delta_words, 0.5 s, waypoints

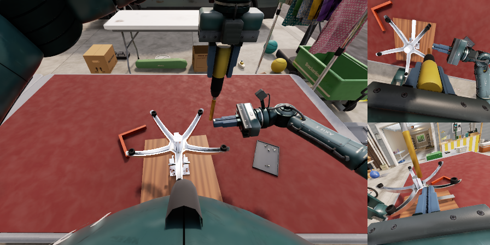R 110 388 359, -99 16 0, 0 0 100, 2. L 85 193 345, 0 100 -1, 100 0 -1, 34. Base. Head 0 47. Camera 601, 0 73 68, 100 0 0

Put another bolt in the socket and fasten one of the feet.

R left 13 up 4 near 6 tipaway 0 close 2 L up 1 tipaway 0 close 34 B500500500
